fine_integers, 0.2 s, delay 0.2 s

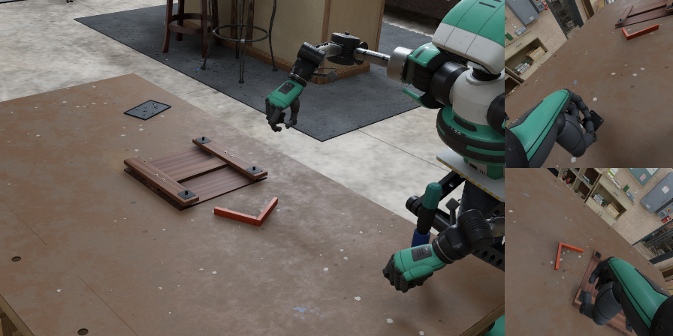R 572 -230 933, 0 0 -100, 97 26 0, 8, tips 17 31 107, 18 64 108, 6 43 74, -10 40 66, -21 39 59. L 586 357 819, -9 -19 -98, -89 46 -1, 0, tips 18 -36 106, 19 -54 108, 7 -44 67, -10 -42 59, -21 -40 54. Base. Camera 1445 1248 1714, -41 -78 -47, -89 44 5
57209,-22955,93280,-19154,-24877,-23,781,1731,3079,10676,1769,6393,10828,645,4326,7426,-982,4039,6596,-2137,3899,5948,58590,35697,81941,15436,-25295,1674,0,1828,-3574,10604,1926,-5397,10809,650,-4387,6655,-975,-4171,5936,-2124,-4038,5389,0,0,0

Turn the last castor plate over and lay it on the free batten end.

57209,-22955,93274,-19156,-24877,-25,775,1727,3084,10674,1770,6384,10821,644,4332,7442,-981,4050,6612,-2133,3899,5956,60321,35705,83943,20809,-21399,2319,10,1846,-3942,10527,1975,-5083,10630,647,-4388,6645,-992,-4120,5961,-2076,-4012,5453,-3,4,-1
